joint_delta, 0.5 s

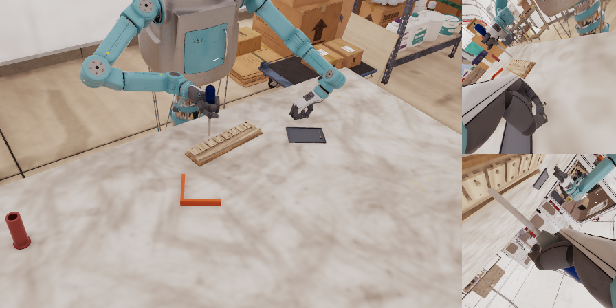R joints 55 61 -89 133 -48 -60 14, 506 -201 184, 94 -34 -2, 34 94 1, 0, tips 37 63 103, 19 34 73, 6 33 72. L joints 56 29 -40 61 85 -91 -90, 520 219 15, -2 -2 -100, 26 96 -3, 0, tips 18 -40 106, 19 -53 108, 6 -44 69. Torso joints 259. Base. Camera 1548 -922 1060, -61 47 -64, 57 82 6

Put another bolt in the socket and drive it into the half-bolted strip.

R592425533581678403357500t498503499i502512482m500511485 L449517610528619523756500t500498499i500501499m500500500 T501
